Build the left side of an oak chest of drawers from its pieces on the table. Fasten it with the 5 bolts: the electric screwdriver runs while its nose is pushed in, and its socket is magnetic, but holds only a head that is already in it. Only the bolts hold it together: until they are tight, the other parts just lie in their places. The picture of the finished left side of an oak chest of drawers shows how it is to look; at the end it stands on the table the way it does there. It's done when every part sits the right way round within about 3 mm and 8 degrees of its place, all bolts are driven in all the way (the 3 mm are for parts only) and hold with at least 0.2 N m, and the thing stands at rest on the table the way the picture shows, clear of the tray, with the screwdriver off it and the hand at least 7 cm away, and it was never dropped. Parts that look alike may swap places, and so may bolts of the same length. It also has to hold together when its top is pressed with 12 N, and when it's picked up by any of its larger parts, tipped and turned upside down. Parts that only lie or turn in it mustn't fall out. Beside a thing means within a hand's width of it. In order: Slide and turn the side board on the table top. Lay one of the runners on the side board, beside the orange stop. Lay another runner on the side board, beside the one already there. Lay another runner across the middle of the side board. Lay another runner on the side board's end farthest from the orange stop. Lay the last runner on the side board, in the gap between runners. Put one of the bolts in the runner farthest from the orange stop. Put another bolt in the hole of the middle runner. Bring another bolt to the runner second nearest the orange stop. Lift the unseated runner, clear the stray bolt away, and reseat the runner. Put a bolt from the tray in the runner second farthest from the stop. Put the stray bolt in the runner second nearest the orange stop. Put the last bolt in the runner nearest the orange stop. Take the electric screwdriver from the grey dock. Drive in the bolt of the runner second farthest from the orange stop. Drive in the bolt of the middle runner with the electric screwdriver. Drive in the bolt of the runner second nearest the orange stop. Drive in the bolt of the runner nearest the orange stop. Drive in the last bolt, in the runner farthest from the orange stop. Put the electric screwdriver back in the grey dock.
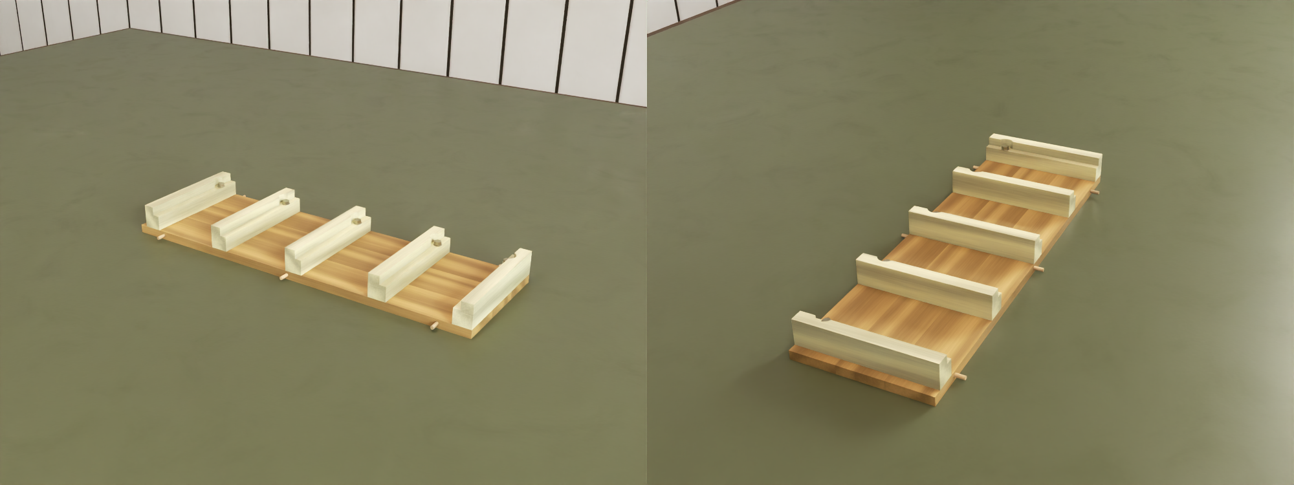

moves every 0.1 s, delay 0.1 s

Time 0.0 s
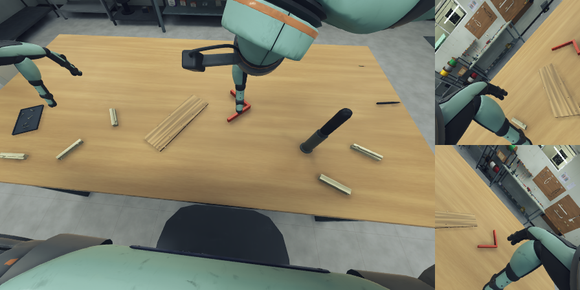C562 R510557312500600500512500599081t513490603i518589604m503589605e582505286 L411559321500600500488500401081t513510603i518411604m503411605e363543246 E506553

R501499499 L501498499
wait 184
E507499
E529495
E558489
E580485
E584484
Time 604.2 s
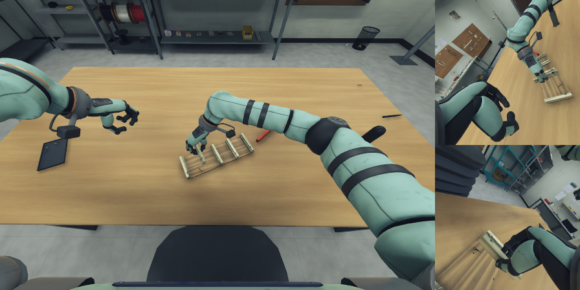C556 R481622325500600500409500459008t514527604i518549605m503548605e565572302 L437582320501600500440500420004t514473591i515449592m505464562e367535253 E500548

hold
hold
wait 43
R502498498 L501499499
R505496498500502500500 L503501499
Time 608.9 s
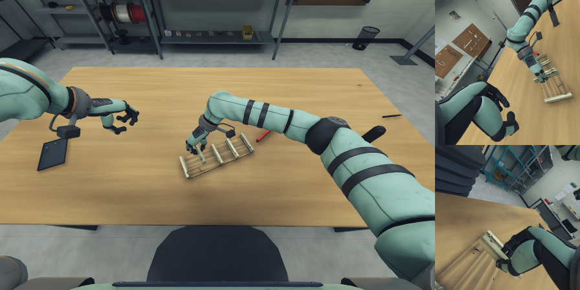C556 R482622325500600500409500459008t513527604i518549605m503548605e565572302 L437582320501600500440500420004t514473591i515449592m505464562e367535253 E500548

R509494499500505500500 L505504499499500500500
R516491498500508500500 L509509499498501499500
R523487497500512500500 L512514498498502498500
R530483496500515500500 L515518498497503498500
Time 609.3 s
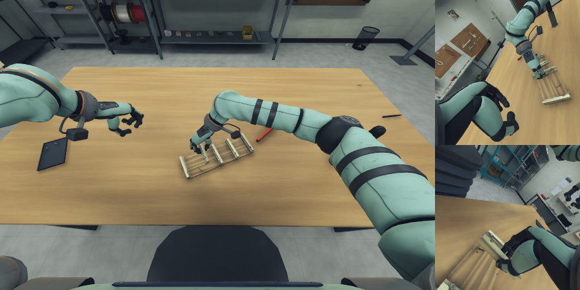C556 R487619324501600500405501469008t513527604i518549605m503548605e571570301 L440585320502600498439499420004t514473591i515449592m505464562e368538256 E500548

R534480497500517501500 L518520499497503497500
R535480498500518501500 L518521499497503497500
R535481497499518500500 L517521498497503497500
R535481496499517500500 L517522498497503497500
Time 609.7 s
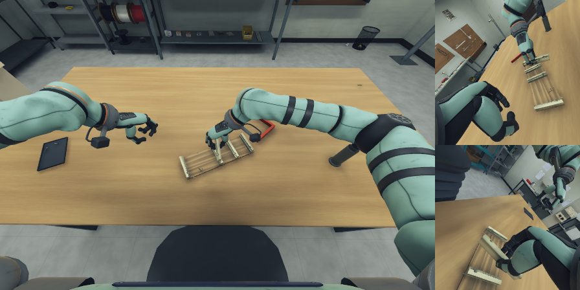C556 R501611323500600501400500495008t513527604i518549605m503548605e589565297 L447595320506600492436498424004t514473591i515449592m505464562e369547262 E500548

R535481496499517500500 L518522498497503497500
R535480497499518499500 L518521499497503497500
R535480497500518499500 L518521500497503497500
R536481497500517500500 L519522499497503498500
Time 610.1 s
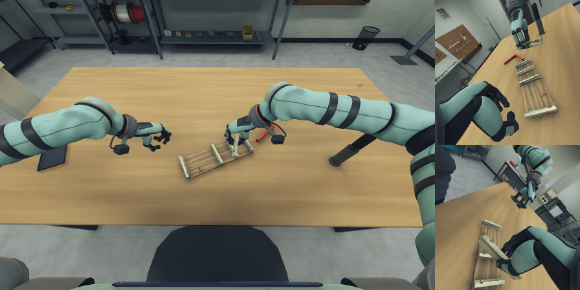C556 R517603321500600500403500523008t513527604i518549605m503548605e604557289 L455605319510599487432497427004t514473591i515449592m505464562e372557267 E500548

R536481497499517500500 L519522498497503497500
R536481497499518500500 L519522498497503497500
R536482496500518500500 L519522498497503497500
R537482496500518499500 L519522498497503497500
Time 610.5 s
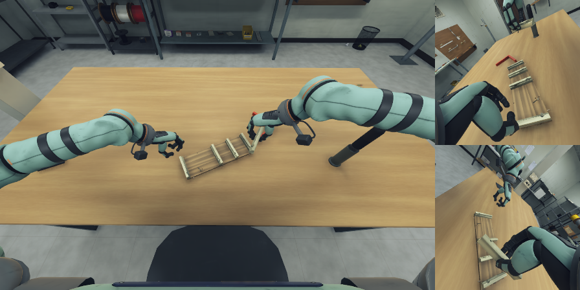C556 R533595320500600500413500549008t513527604i518549605m503548605e617547277 L463616319513597481428496431004t514473591i515449592m505464562e377567272 E500548

R537481497499518499500 L518523498497503497500
R537480497499517500500 L518522499497503497500
R536480496500517500500 L518522499497502498500
R533483497500516499500 L517520500498502498500
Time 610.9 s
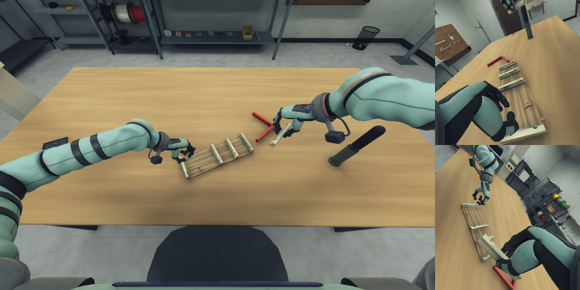C556 R549587319500600500429500571008t513527604i518549605m503548605e625537262 L472627318516595474425495434004t514473591i515449592m505464562e383576276 E500548

R528485498500513499500 L514517500498502498500
R519489498500509500500 L510511499498502498500
R511494498500506500500 L506506499
R505497499t501510497 L502503499
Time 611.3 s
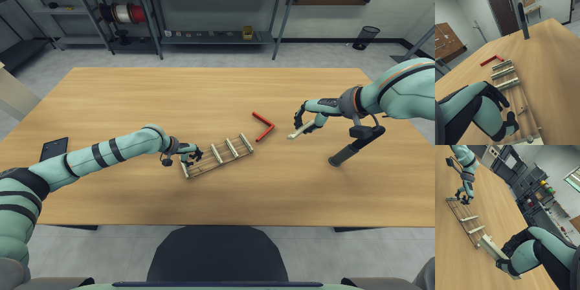C556 R560581318500600500443500582008t513527604i518549605m503548605e628530250 L477634318518594470422495437004t514473591i515449592m505464562e389583278 E500548

R501498499
hold
hold
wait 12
L501498498
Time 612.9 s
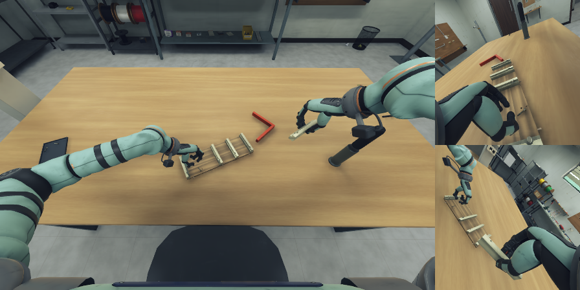C556 R561581318500600500444500583008t513527604i518549605m503548605e628529249 L478634318518594471423495437004t514473591i515449592m505464562e389584278 E500548

L503498497
L505499495
L506501493
L505506493
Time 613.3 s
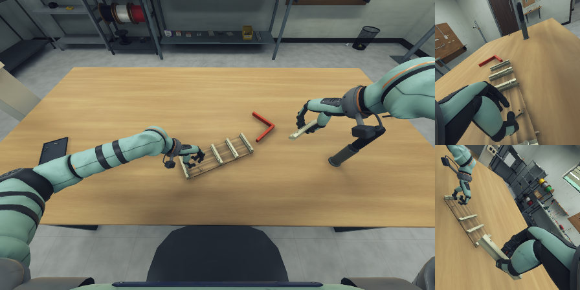C556 R561581318500600500444500583008t513527604i518549605m503548605e628529249 L479635316518594471423495437004t514473591i515449592m505464562e390584278 E500548

L503511495
L501513497
L500512498
L500509499
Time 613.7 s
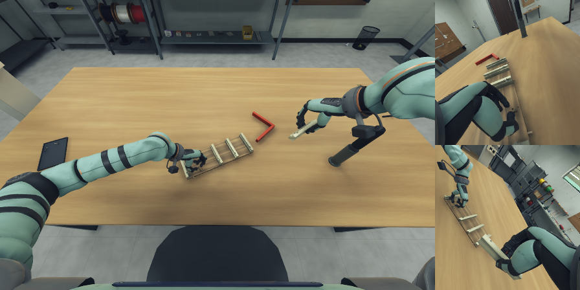C556 R561581318500600500444500583008t513527604i518549605m503548605e628529249 L481640315518594470423495437004t514473591i515449592m505464562e391587277 E500548

L500506499
L500503499
L500501499
L500500499
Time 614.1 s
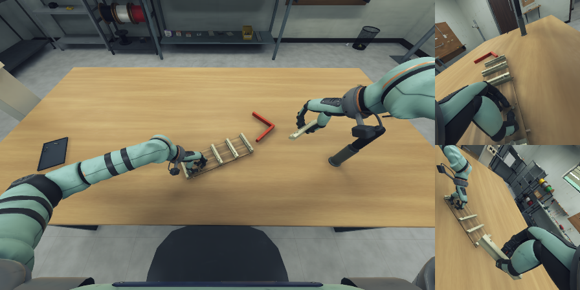C556 R561581318500600500444500583008t513527604i518549605m503548605e628529249 L481643315518594471423495437004t514473591i515449592m505464562e392589276 E500548

hold
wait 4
L499500499
hold
L500500499
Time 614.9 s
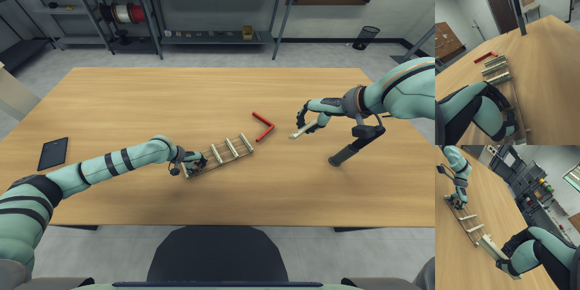C556 R561581318500600500444500583008t513527604i518549605m503548605e628529249 L481643315518594471423495437004t514473591i515449592m505464562e392589276 E500548

L500501499
hold
L499500499
hold
Lt500496500i500503501
Lt500495500i500504501
Lt500495500i500505501
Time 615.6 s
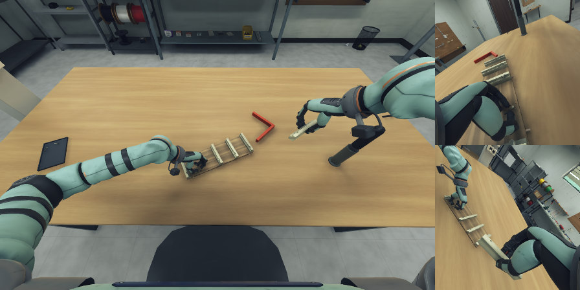C556 R561581318500600500444500583008t513527604i518549605m503548605e628529249 L481643315518594471423495437002t515471591i515450592m505464562e392589276 E500548

Lt500496500i501505500
Lt500497500i501505500
Lt500497500
Lt500501500i499500500
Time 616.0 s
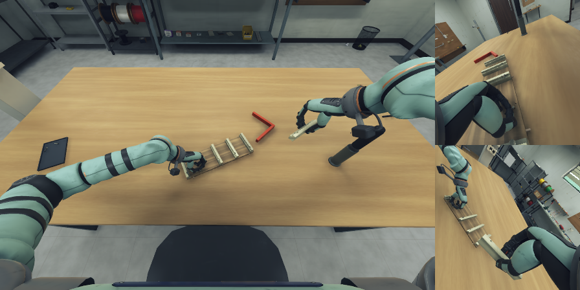C556 R561581318500600500444500583008t513527604i518549605m503548605e628529249 L481643315518594471423495437000t515467591i516456592m505464562e392589276 E500548

L500500499t500499498i500502498m500500499
Lt500498498m500500497
Li500503499
L499500499m500500497
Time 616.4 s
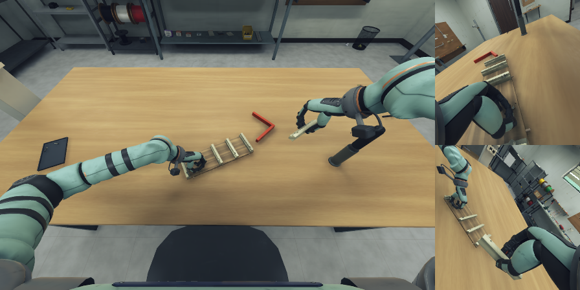C556 R561581318500600500444500583008t513527604i518549605m503548605e628529249 L481643315518594471423495437000t515467590i516456591m505464560e392589276 E500548

Lm500500497e499495504
hold
Lm500500497
L500499499
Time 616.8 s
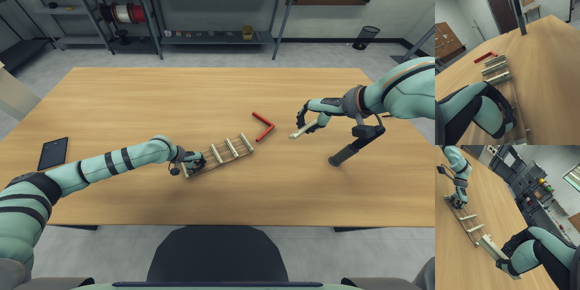C556 R561581318500600500444500583008t513527604i518549605m503548605e628529249 L481643315518594471423495437000t515467590i516456591m505463557e392588277 E500548

L499498499m500499498
L499495499
L500491500
L500487500
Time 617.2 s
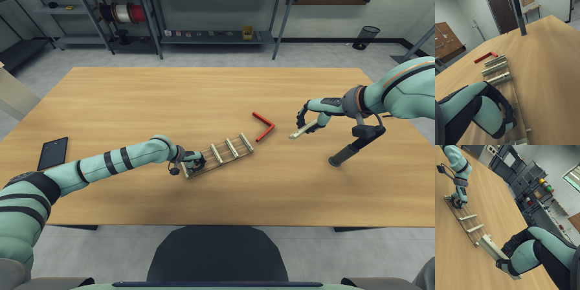C556 R561581318500600500444500583008t513527604i518549605m503548605e628529249 L481642315518594471423495437000t515467590i516456592m505463555e392587277 E500548

L499485500
L498485501
L495487503
Ri499492497 L493491504
